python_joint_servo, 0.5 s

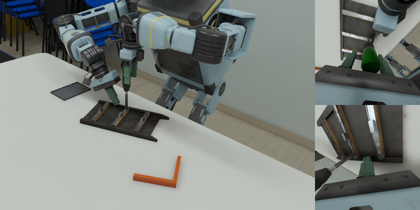R joints 101 38 -87 114 -90 62 -128, 408 -41 790, -16 50 -85, 27 -81 -52, 0. L joints 130 19 -91 113 98 -89 26, 402 26 922, 1 2 -100, -93 -37 -1, 60. Torso joints 352. Base. Camera 1242 784 1461, -70 -51 -50, -63 77 8
right.servo_j([1.756, 0.665, -1.510, 1.987, -1.572, 1.078, -2.231])
right.gripper.move(0.000)
left.servo_j([2.269, 0.330, -1.587, 1.980, 1.717, -1.559, 0.451])
left.gripper.move(0.060)
torso.move(0.352)
base.move(0.000, 0.000, 0.000)

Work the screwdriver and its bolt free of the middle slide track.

right.servo_j([1.755, 0.664, -1.511, 1.986, -1.575, 1.077, -2.231])
left.servo_j([2.265, 0.280, -1.584, 1.924, 1.713, -1.562, 0.445])
